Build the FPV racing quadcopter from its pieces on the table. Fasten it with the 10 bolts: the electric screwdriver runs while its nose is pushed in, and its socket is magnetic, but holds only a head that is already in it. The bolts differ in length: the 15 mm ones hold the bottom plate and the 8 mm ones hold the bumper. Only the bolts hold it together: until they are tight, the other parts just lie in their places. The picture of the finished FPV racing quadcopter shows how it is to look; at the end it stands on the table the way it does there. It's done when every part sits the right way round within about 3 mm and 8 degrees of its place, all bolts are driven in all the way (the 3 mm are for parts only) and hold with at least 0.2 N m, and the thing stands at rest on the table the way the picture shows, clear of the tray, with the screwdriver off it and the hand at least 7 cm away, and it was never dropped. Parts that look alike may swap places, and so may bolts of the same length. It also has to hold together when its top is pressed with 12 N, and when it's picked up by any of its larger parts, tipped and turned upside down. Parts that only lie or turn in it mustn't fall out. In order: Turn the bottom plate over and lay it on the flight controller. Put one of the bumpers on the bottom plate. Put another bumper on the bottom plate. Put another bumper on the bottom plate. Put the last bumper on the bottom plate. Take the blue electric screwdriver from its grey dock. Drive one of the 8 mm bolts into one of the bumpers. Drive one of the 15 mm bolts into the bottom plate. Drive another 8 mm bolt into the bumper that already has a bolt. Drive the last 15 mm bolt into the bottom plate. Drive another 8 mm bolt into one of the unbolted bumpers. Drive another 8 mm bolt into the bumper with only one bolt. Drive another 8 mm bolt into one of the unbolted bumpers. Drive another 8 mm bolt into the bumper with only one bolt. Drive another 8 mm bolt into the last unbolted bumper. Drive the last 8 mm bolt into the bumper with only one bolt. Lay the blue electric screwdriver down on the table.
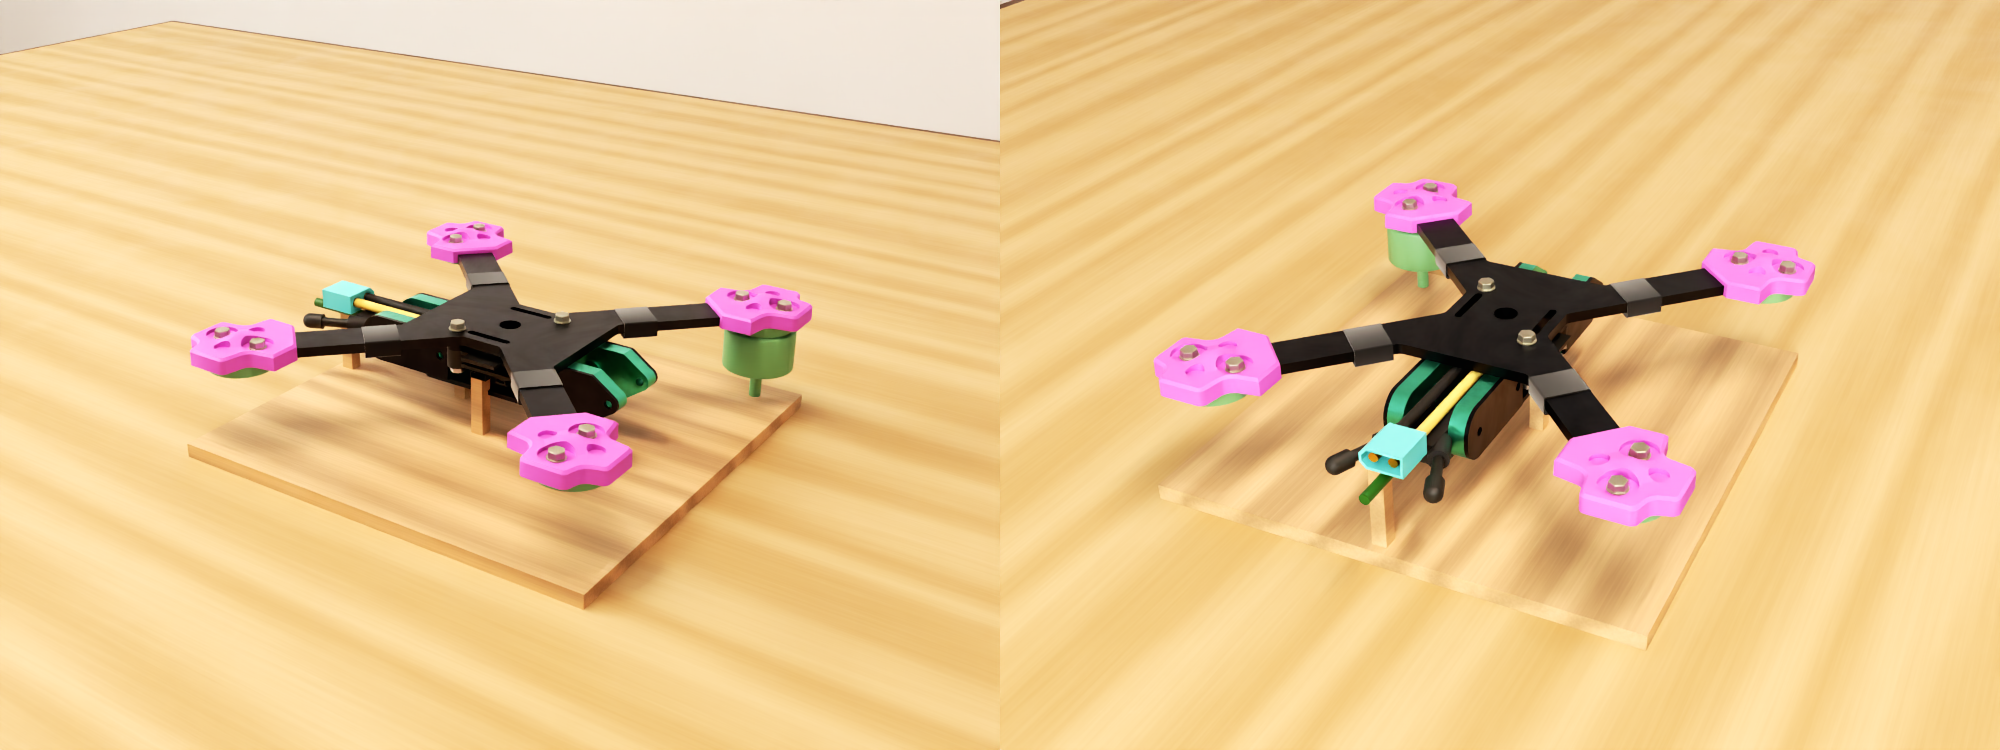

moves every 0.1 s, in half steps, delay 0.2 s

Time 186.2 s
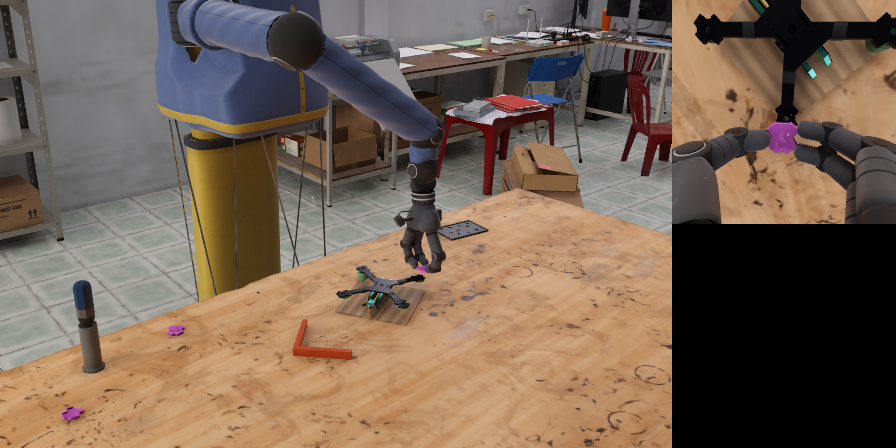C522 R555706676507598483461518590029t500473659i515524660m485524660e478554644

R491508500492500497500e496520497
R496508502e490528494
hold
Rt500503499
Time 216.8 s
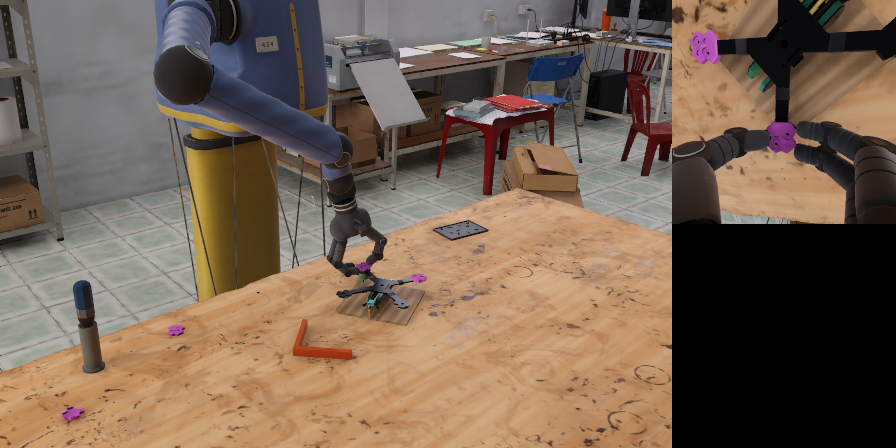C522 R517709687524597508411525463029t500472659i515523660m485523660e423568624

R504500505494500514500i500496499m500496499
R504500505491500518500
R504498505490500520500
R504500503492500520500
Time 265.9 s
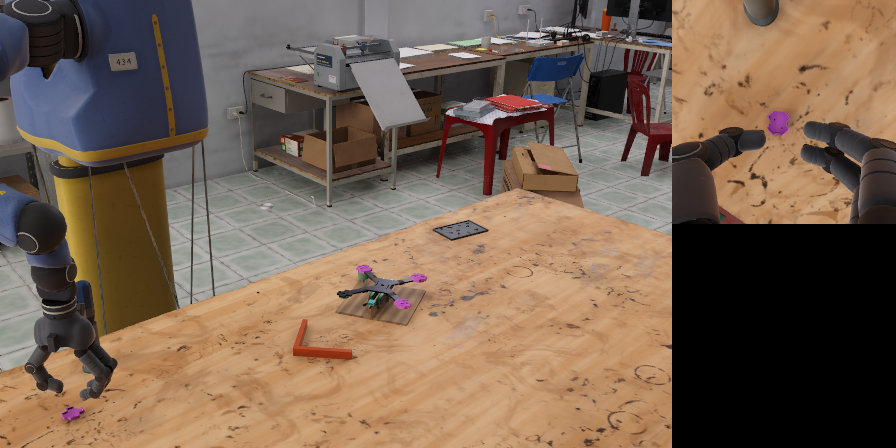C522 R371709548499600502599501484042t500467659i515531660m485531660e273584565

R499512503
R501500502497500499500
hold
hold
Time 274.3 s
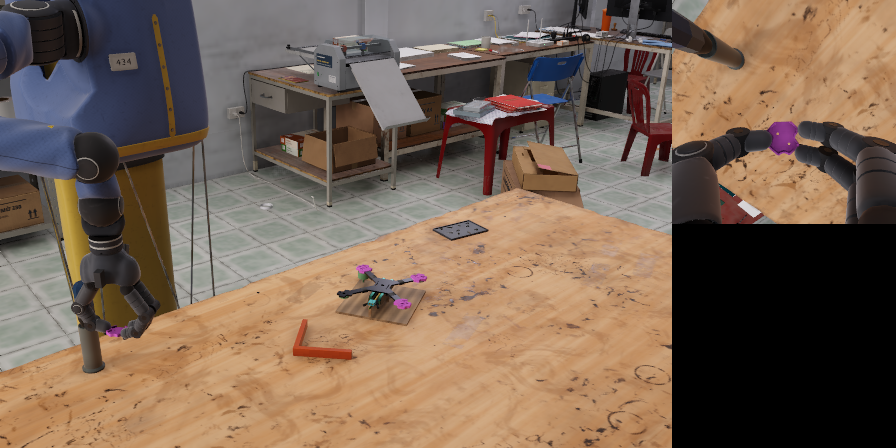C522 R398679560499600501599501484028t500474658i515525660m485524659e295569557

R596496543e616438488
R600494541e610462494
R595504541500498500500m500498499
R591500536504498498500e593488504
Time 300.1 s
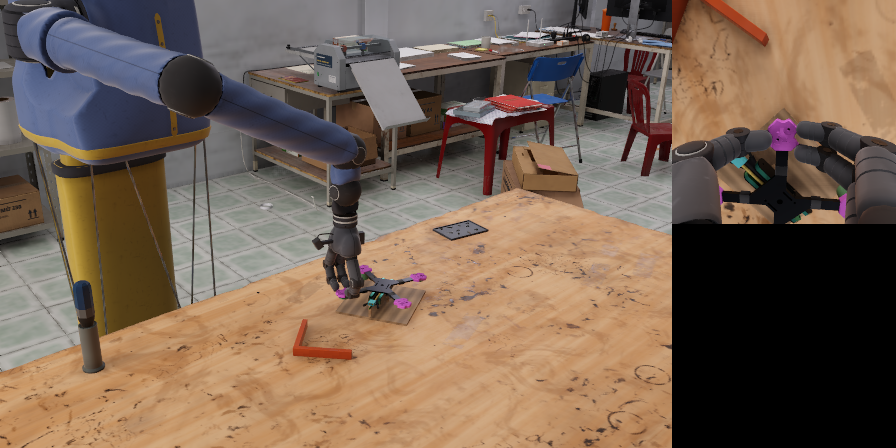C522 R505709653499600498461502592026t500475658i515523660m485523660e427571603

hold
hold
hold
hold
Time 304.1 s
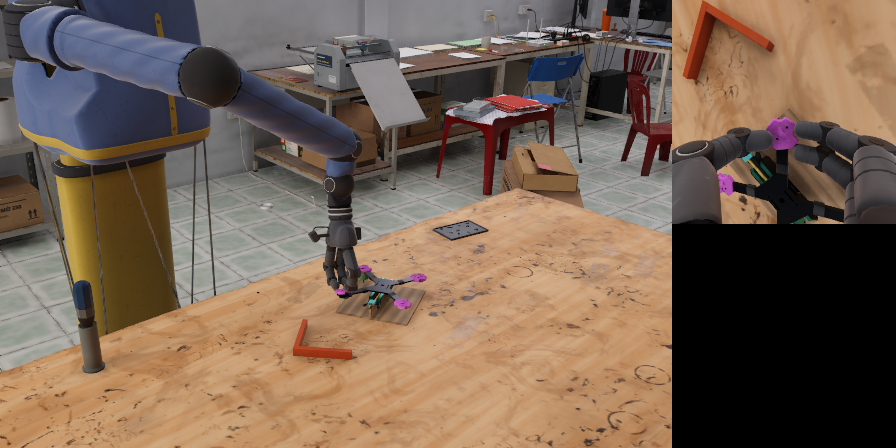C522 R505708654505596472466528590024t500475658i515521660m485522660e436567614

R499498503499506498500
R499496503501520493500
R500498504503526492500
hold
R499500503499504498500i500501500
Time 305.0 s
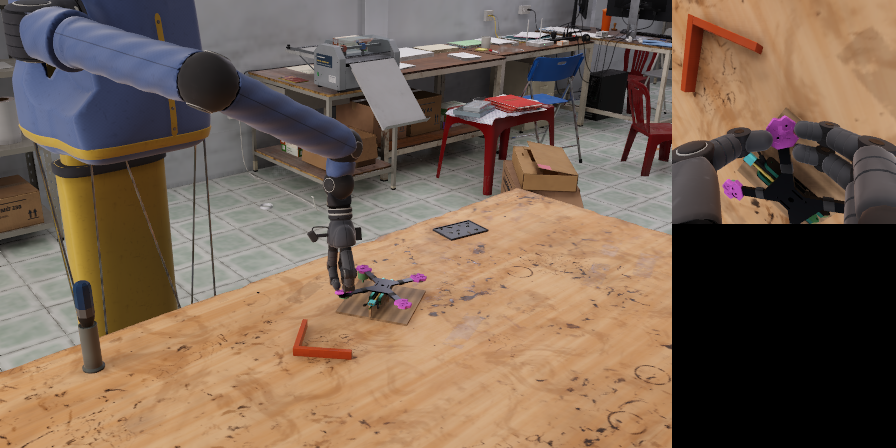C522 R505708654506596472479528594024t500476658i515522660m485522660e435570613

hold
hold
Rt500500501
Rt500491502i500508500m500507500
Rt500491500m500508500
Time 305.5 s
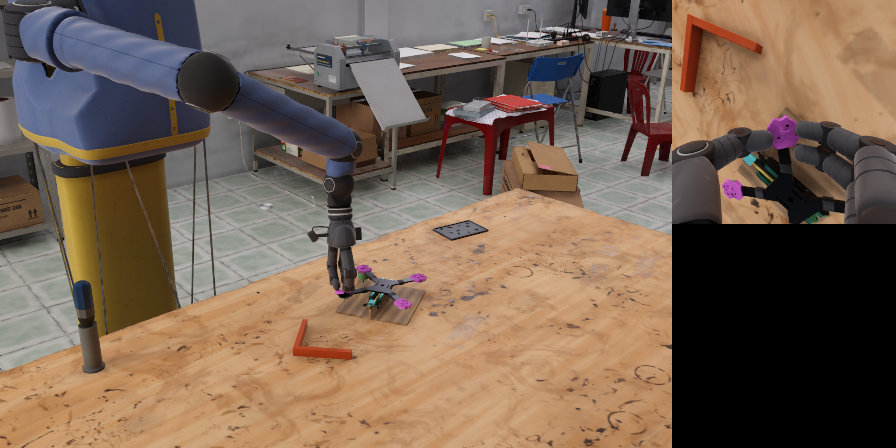C522 R505708654506596473479528594024t500476658i515522660m485522660e435570613

Rt500491501
Rt500495500
hold
Rt500501499
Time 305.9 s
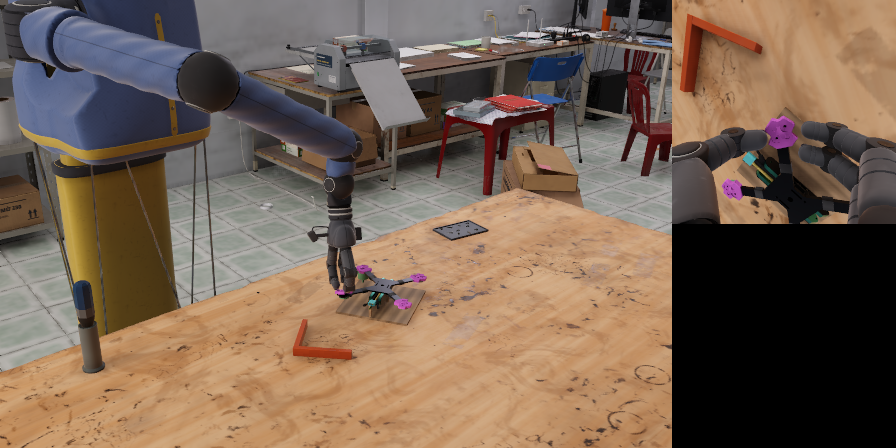C522 R505708654506596473479528594040t500467659i515530660m485530660e435570613

hold
Rt500502500
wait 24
R499500498508494503500
R500502496519486507500
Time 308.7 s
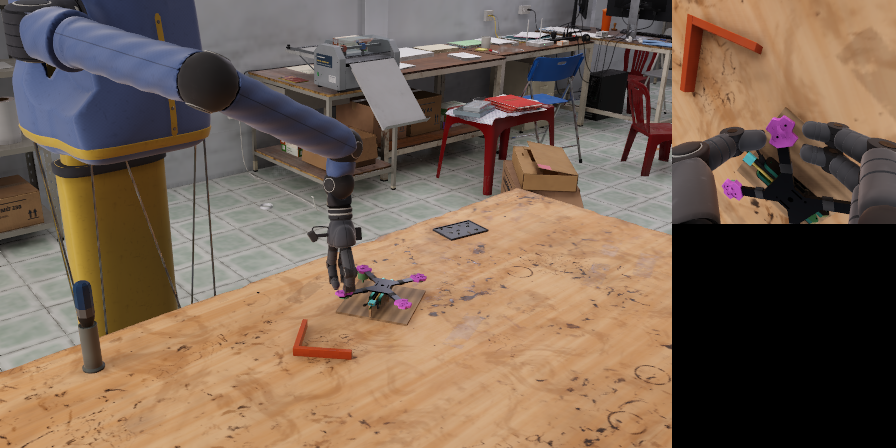C522 R505708654506596473479528594040t500468659i515530660m485530660e435570613

R501502493524482508500
R503500492526480508500
R504500494526480508500
R502502495526482508500
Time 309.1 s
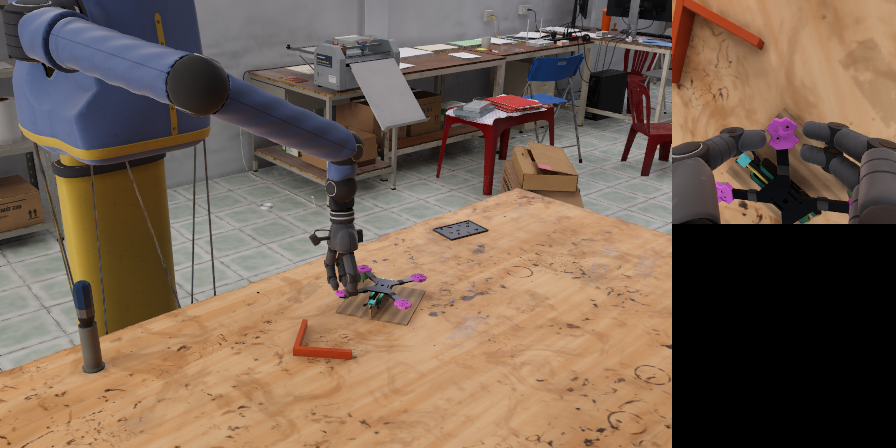C522 R505709653503599488467512594040t500468659i515530660m485530660e429570605

R501504497518488505500
R501506502
hold
hold
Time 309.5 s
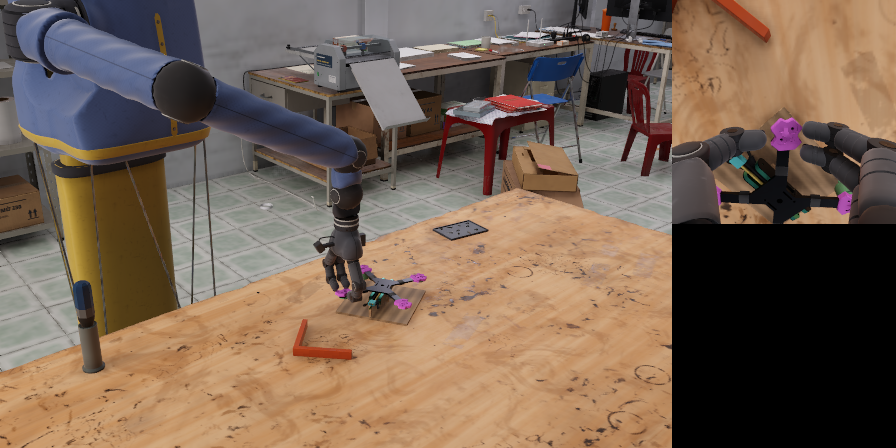C522 R506710653500600501458499591040t500468659i515530660m485530660e425572601

Rt500503500i500496500m500497500
Rt500512500i500488500m500488500
hold
Rt500499499i500500499m500501499
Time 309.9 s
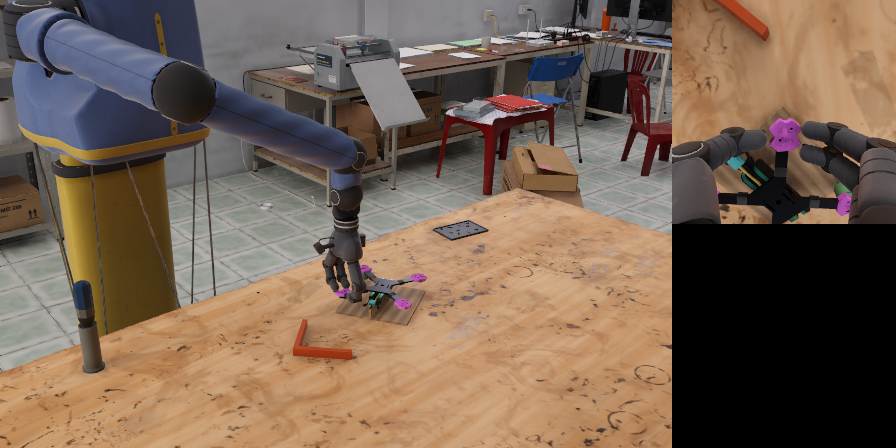C522 R505711653500600501459499591032t500472659i515526661m485526660e425573601

Rt500497498
R500500500498504501500
R500500500498506501500t500503499i500496499m500498500
R500500500500504500500
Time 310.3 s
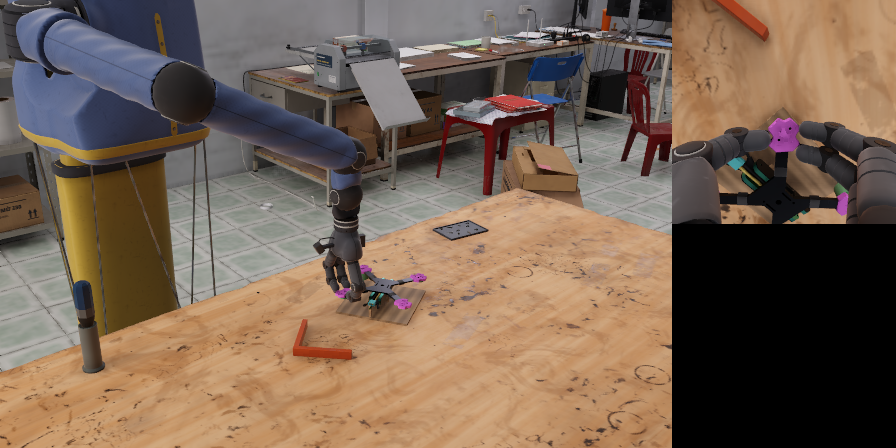C522 R505711653500600500460500592032t500473658i515527660m485527659e425573601

R499500498500500500500
R499500498500498500500
hold
hold
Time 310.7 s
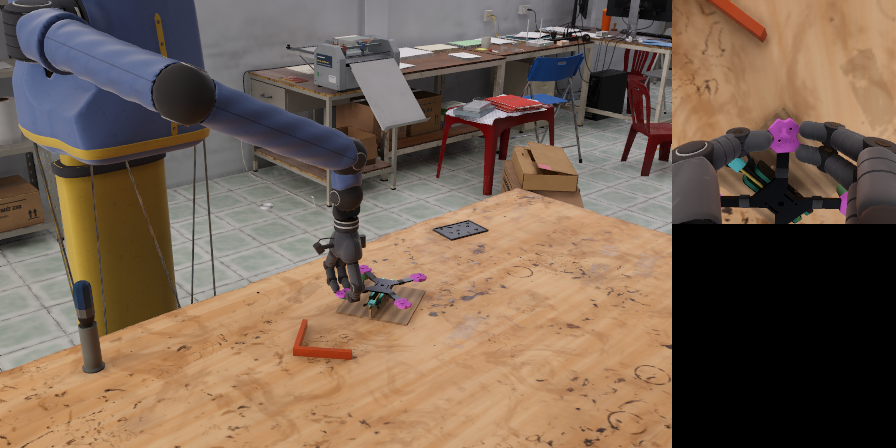C522 R505711653500600501461499592028t500475658i515526660m485525660e425573601

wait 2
Ri500498500
Rt500499500i500501500m500501500
Rt500498500i500502500m500502500
Rt500496500i500503500m500503500
Rt500496500i500504500m500504500
Rt500497500i500503500
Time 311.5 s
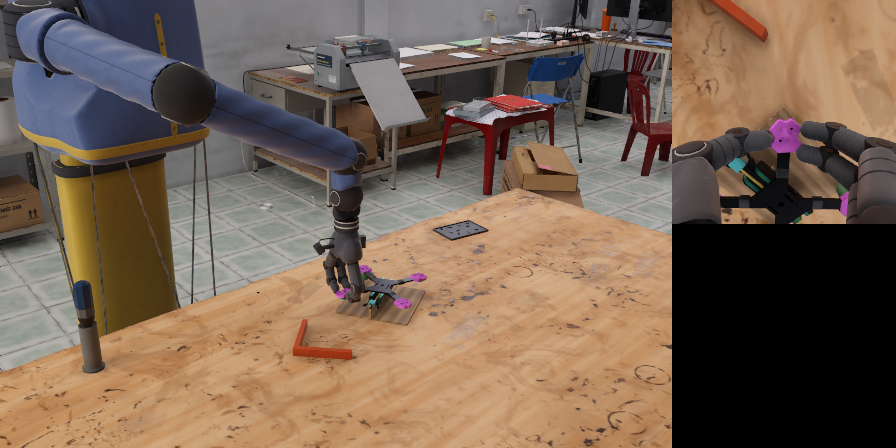C522 R505711652500600501461499592032t500473658i515529660m485527660e425573601

hold
Rt500499500i500500499m500501500
Rt500499501i500499500m500501500
Rt500498501
R500494504500498500500
R500490504500496500500
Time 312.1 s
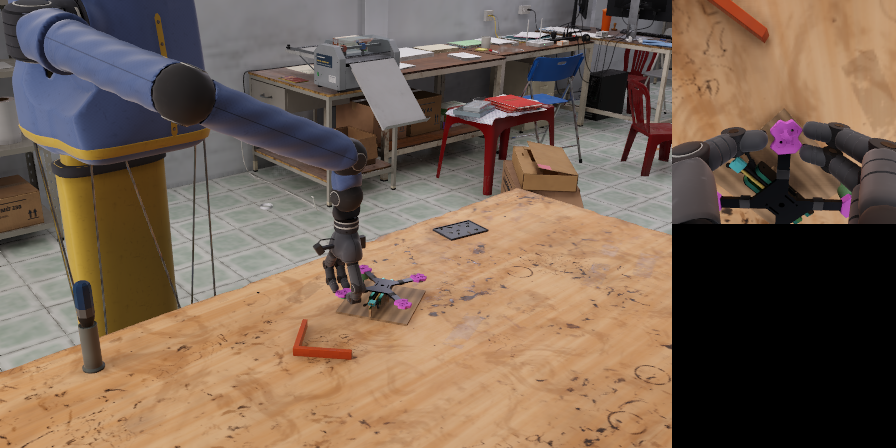C522 R505711652500600500461499592039t500469659i515531660m485530660e425573601

R500490504
hold
hold
R499498503
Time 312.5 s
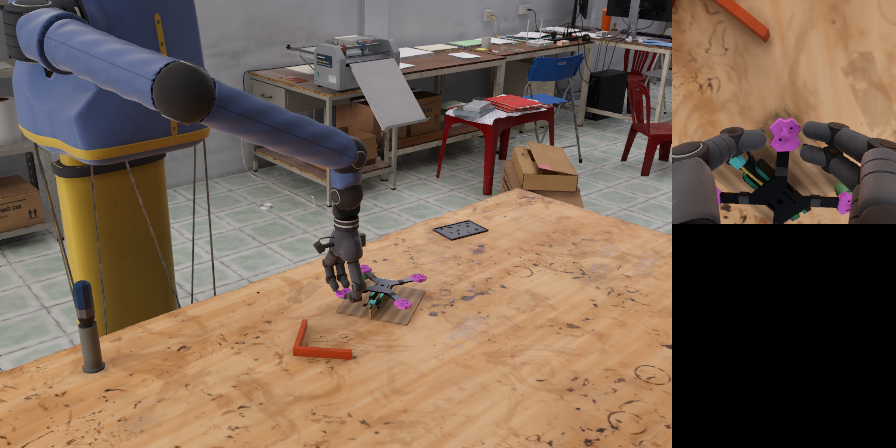C522 R505710653500600501459499591040t500468659i515531660m485530660e425572601

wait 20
R498496501
hold
R498500501
R499504503t500504500i500496500m500497500
Rt500512500i500488500m500488500
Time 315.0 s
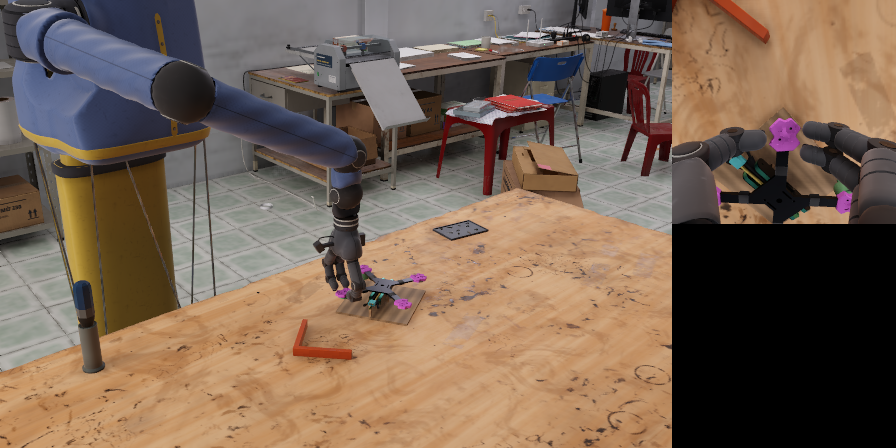C522 R505710653500600501459499591040t500468659i515530660m485530660e425572601

Rt500502499i500499499m500499499
Rt500501499i500499499m500499499
Rm500501499
R499498503498504501500t500502500i500498500m500498500
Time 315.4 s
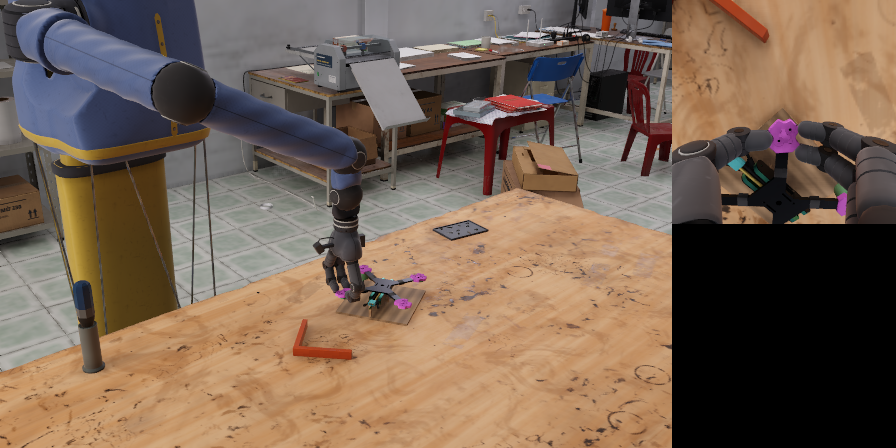C522 R505710653500600501459499591030t500474659i515526660m485526660e425573601

R498500501498506501500
R500500500
R502500499500498500500
Rt500501499i500498499
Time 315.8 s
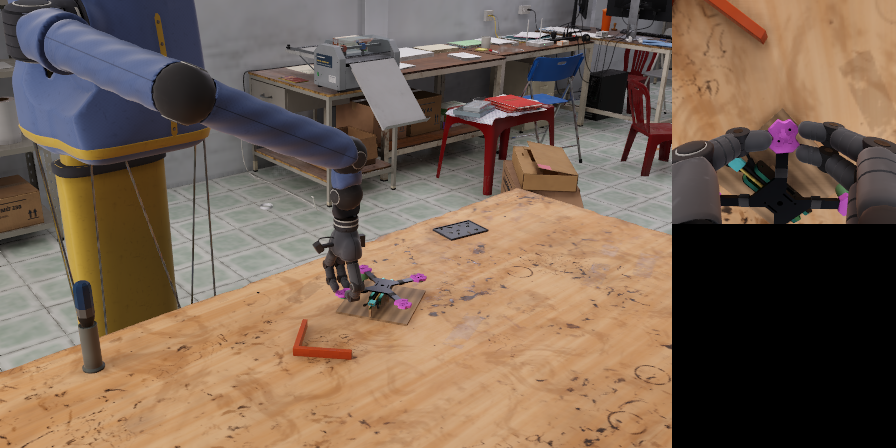C522 R505711653499600500461500592028t500475658i515525660m485525660e425573601

hold
hold
hold
hold
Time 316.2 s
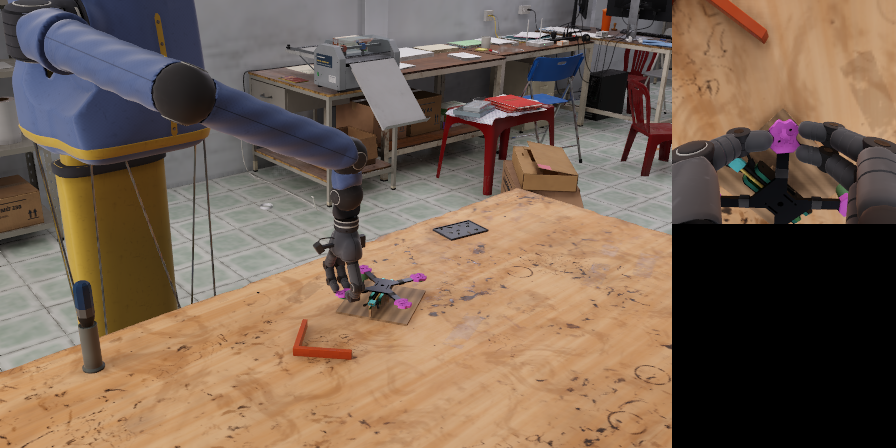C522 R505711652499600500460500592028t500475658i515526660m485525660e425573601

Ri500499500
Ri500501500m500501500
Rt500498500i500502500m500502500
Rt500496500i500503500m500503500
Rt500495500i500504500m500504500
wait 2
Rt500498501
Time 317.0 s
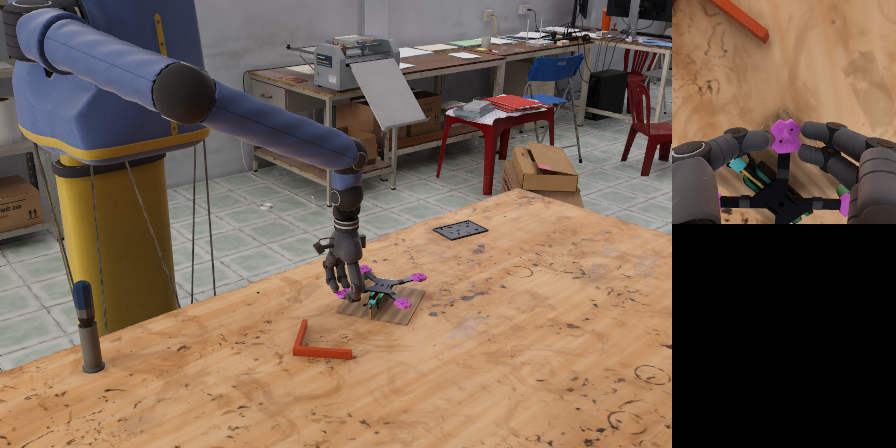C522 R505711652499600500460500592037t500470657i515530660m485530660e425573601

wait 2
R499494503t500499500
R497490504499498498500
R497488504499496498500
hold
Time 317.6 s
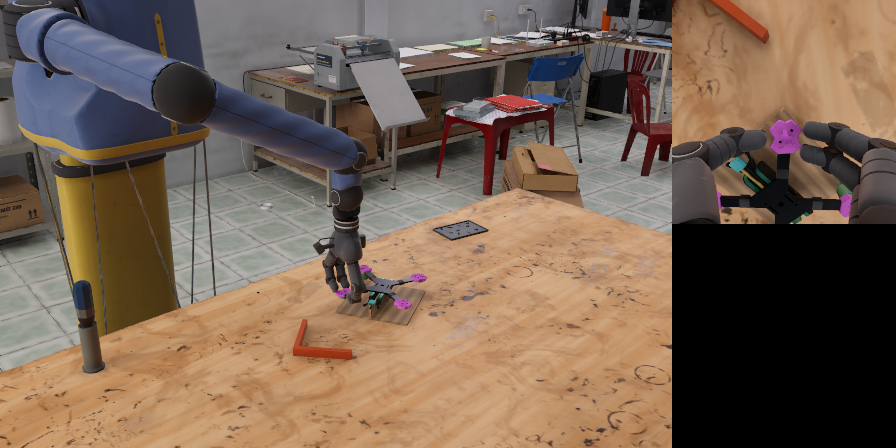C522 R505710652499600500460500592040t500468658i515531660m485530660e425572601

hold
hold
hold
hold
hold
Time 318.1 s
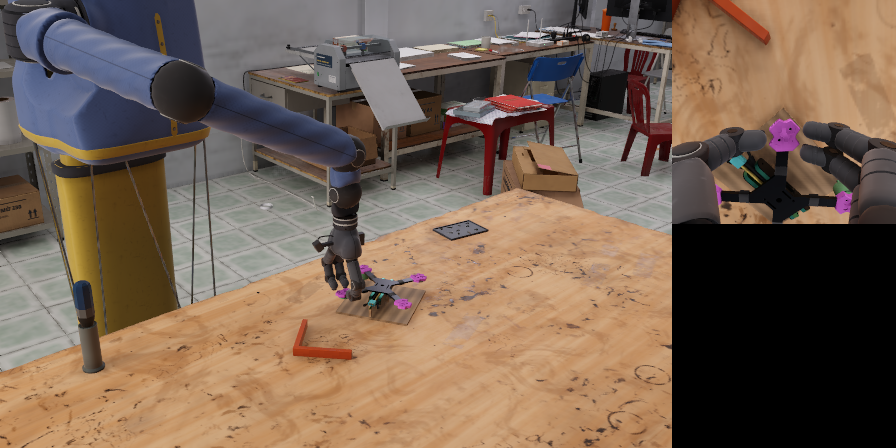C522 R505709652500600500459500591040t500468658i515531660m485530660e425572601

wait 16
R501498502
R501500502501500502500
R502502504
R502506504
R501508502
hold
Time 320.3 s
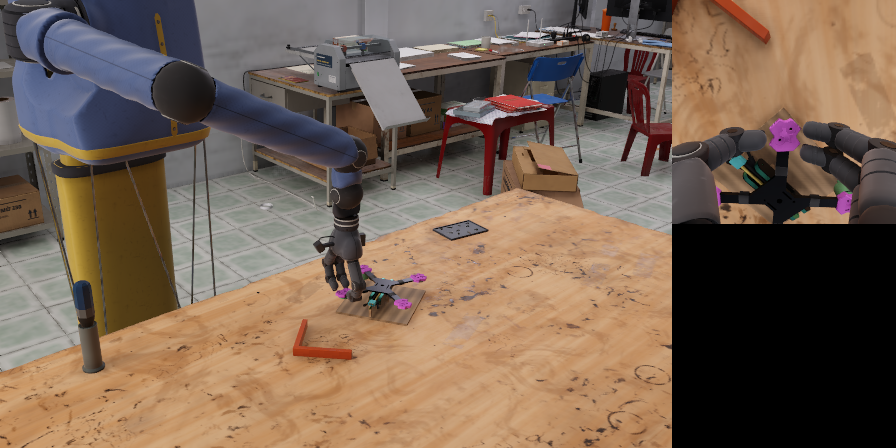C522 R505710653499600500459499591040t500468658i515531660m485530660e425573601

hold
Rt500502500i500498500m500499500
Rt500510500i500490500m500490500
Rt500512500i500488500m500488500
Rt500499500i500500499m500500499
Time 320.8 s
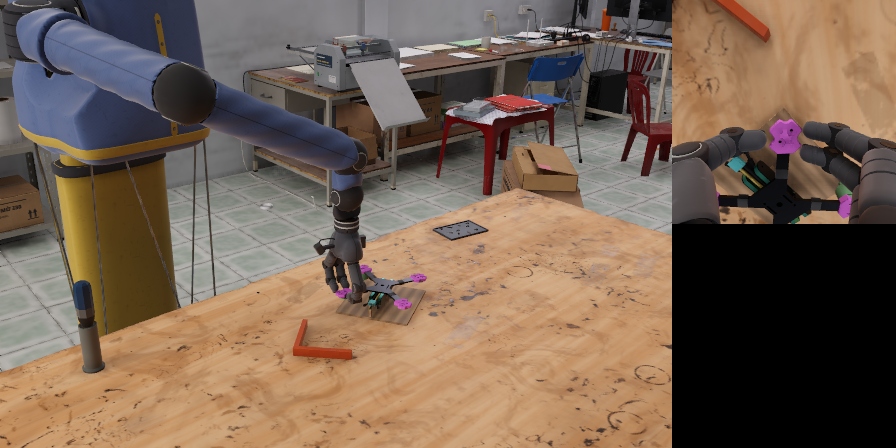C522 R505711652499600500459499591038t500470658i515530660m485530660e425573601

Rt500497499i500501499m500502499
R500498500500504500500
R501500502500506500500t500502499i500498499m500498499e504500503
hold
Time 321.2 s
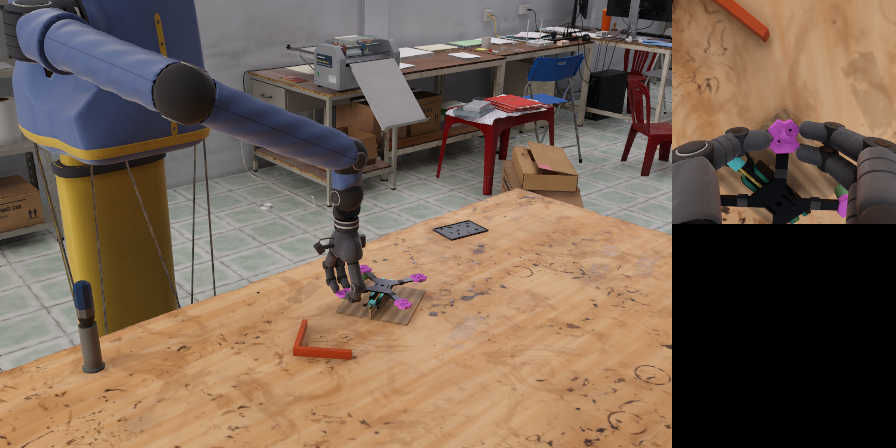C522 R505711652499600500459499591032t500473658i515527660m485526660e425573601

R499496503500500500500m500498500
Ri500498500
hold
Rt500501500i500498500m500499500
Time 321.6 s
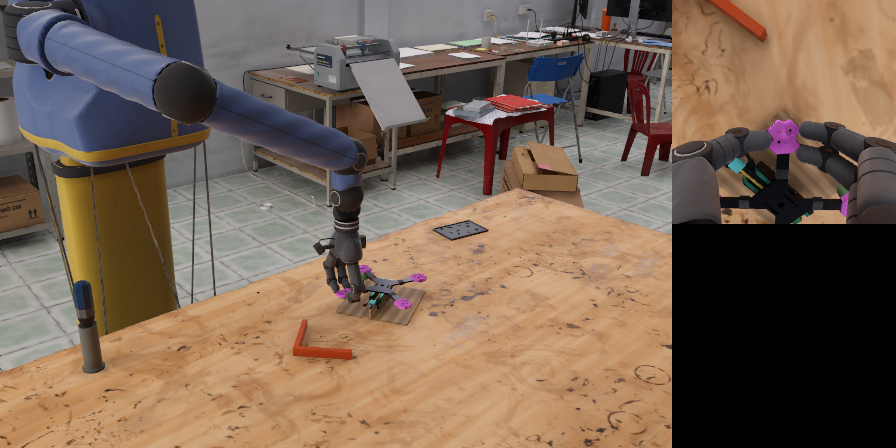C522 R505711652499600501461499592029t500474657i515526659m485525660e426572601

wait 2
Rt500499500i500499500m500500499
Rt500496501i500503500m500503500
Rt500494501i500505500m500505500
Ri500505501m500505501
Rt500497500
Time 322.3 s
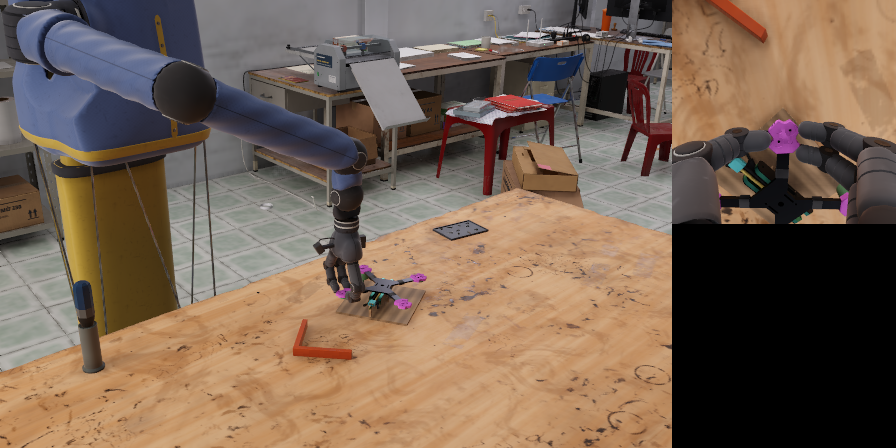C522 R505711652499600501461499592035t500470658i515528660m485528660e426572601

hold
Ri500501500m500501500
hold
R499496503500498500500
R498494505498494501500
hold
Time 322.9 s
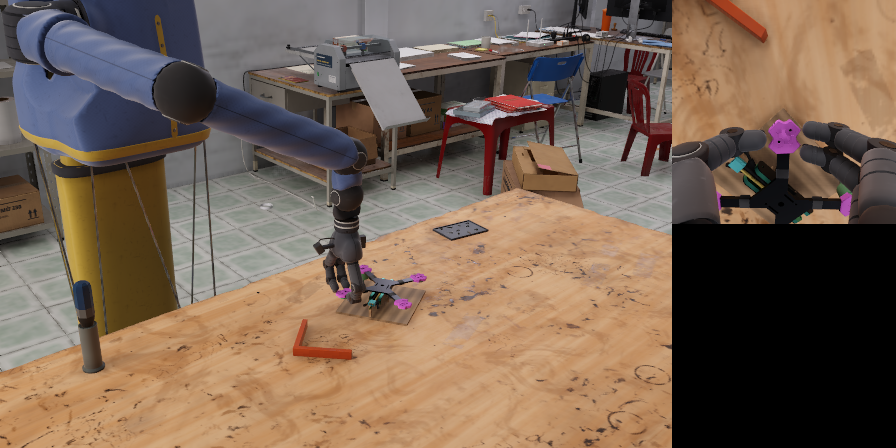C522 R505711653499600501460499592040t500468658i515531660m485530660e426572601

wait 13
R499498503
hold
hold
hold
hold
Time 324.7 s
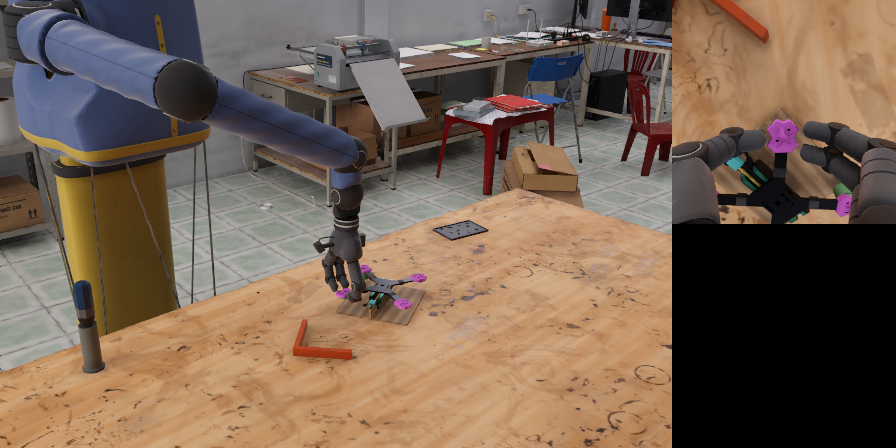C522 R505710653499600500459500591040t500468658i515531660m485530660e426572602

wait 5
R502494499
R502494499501500497500
R503500501
R499506503500500500500
R499504503
hold
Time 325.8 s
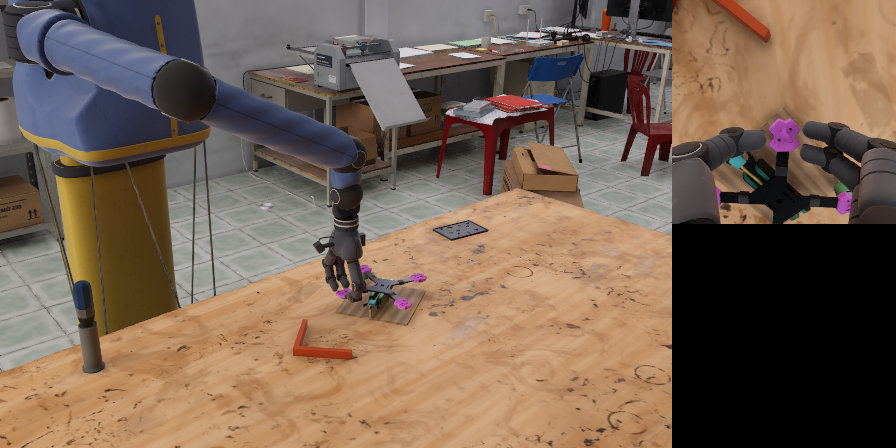C522 R506710653500600500458500591040t500468658i515531660m485530660e426572601

Rt500503501i500497500m500497500
Rt500512501i500489500m500489500
Rt500501500i500499500m500499500
Rt500501499i500499499m500500499
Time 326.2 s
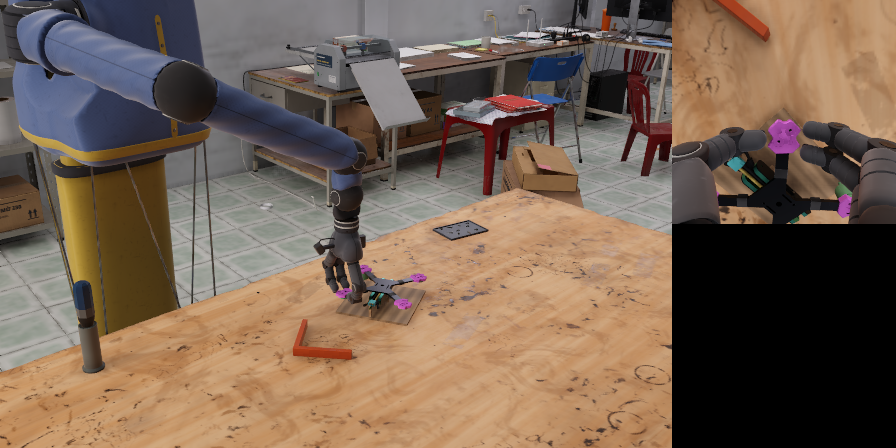C522 R505711653500600500459499591036t500470659i515529660m485529660e426572602

R501498502
R501500502500504500500t500502499i500498499m500498499
R503500501500506500500
hold
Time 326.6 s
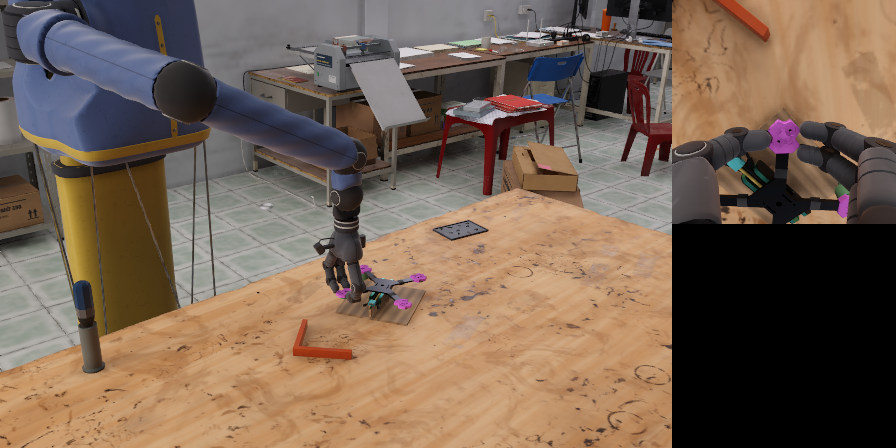C522 R505711653500600500459499591031t500473658i515527660m485527659e426572602

R503498501i500498499
R503498501500498500500
hold
Rt500501500i500498500
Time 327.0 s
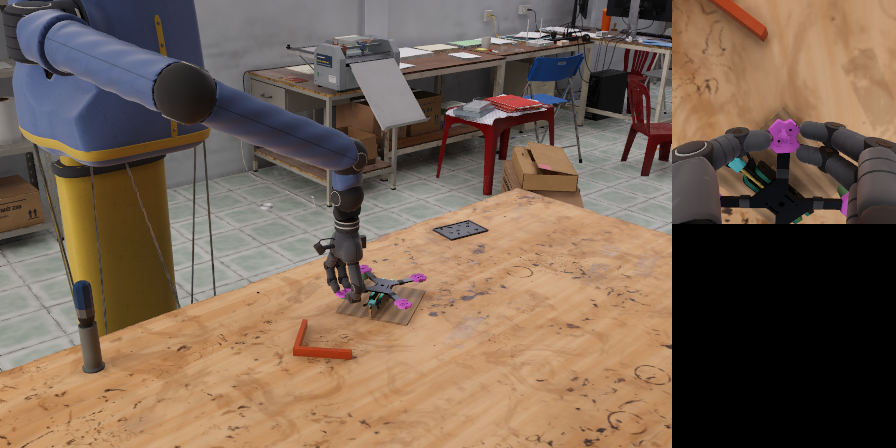C522 R506711652500600501461499592030t500474658i515527660m485525659e426573602

hold
Rm500499500
Ri500499500
Ri500500499m500501500
Rt500498500i500501500m500502500
Rt500497500i500503500m500503500
Rt500496500i500504500m500504500
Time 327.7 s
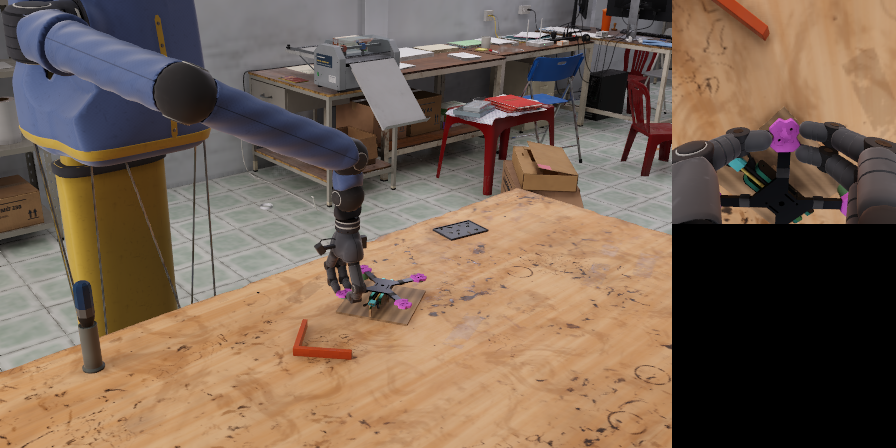C522 R506711652500600501460499592031t500473658i515527660m485526659e426573602

Rt500496500i500502500
Ri500501500
Rt500498500m500501500
R499496503
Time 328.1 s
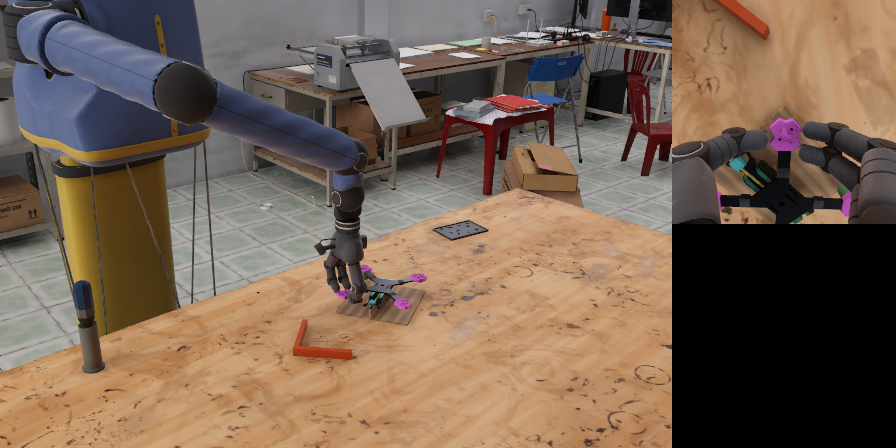C522 R506711652500600501460499592038t500469658i515530660m485529659e426573602

R496490502500498500500
R496488502500496500500
R496490502
hold
hold
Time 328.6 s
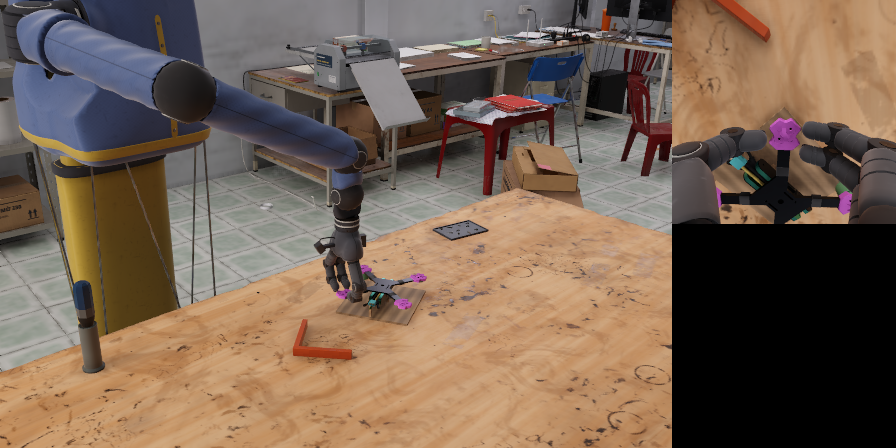C522 R506710652500600501459499591039t500469658i515530660m485530659e426572601

hold
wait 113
R501492502
R501484502
R499476503
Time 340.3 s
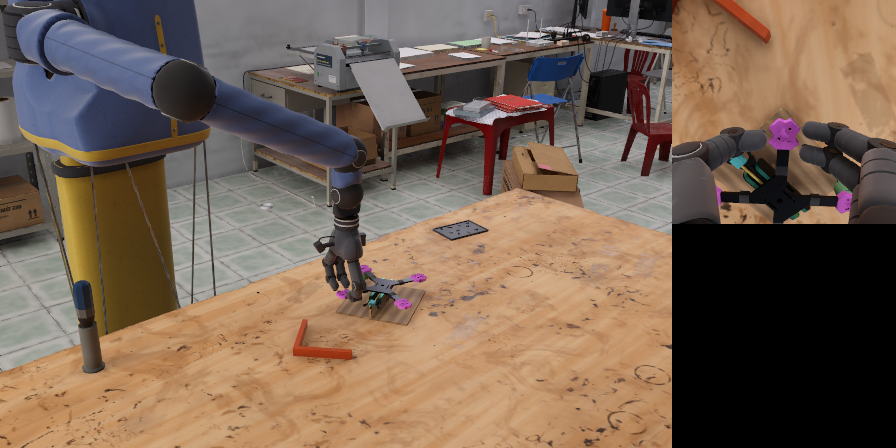C522 R505709652499600501459499591039t500469658i515530660m485530659e425571601

R497472504
R499468503
R503470501
R504480503
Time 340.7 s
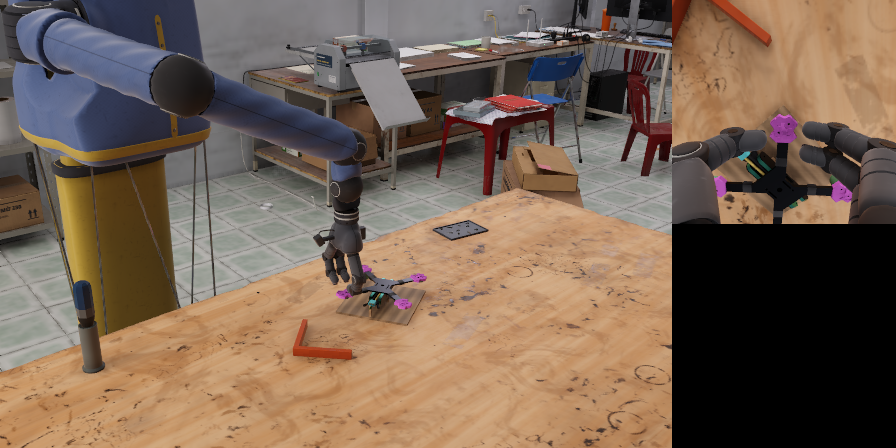C522 R505703652500600501459499591039t500469658i515530660m485530659e425568600

hold
hold
R499498503
hold
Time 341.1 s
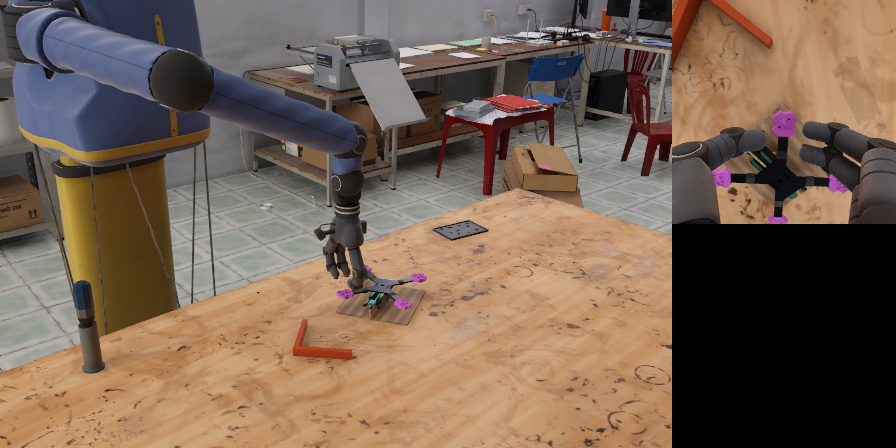C522 R506701653499600501459499591039t500469658i515530660m485530659e425567600

Rt500496504i500504504m500504504
Rt500488512i500517514m500518514
Rt500462520i500539519m500539519
Rt500454515i500548513m500548513
Rt500462506i500539504m500539504
Rt500481499i500520499
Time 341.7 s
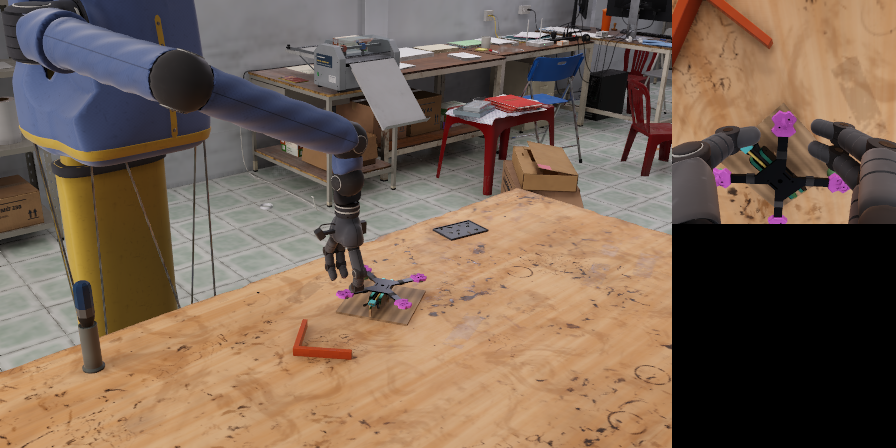C522 R506701653499600501459499591096t500442677i515560678m485560678e425567600

Rt500488497i500508498m500508498
Rt500493498m500502499
hold
Rm500501500
